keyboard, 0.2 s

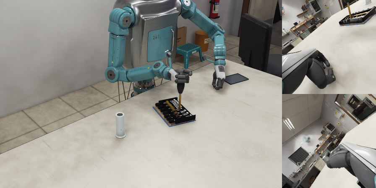R 249 613 1282, 95 -7 -31, -32 -3 -95, 0, tips 36 63 103, 20 34 72, 6 33 71. L 432 823 1566, -17 98 -7, -18 4 98, 3, tips 18 -34 107, 18 -60 108, 6 -43 74. Base. Camera 823, 0 48 88, 100 0 0

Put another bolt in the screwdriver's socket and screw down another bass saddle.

L> f5 x1
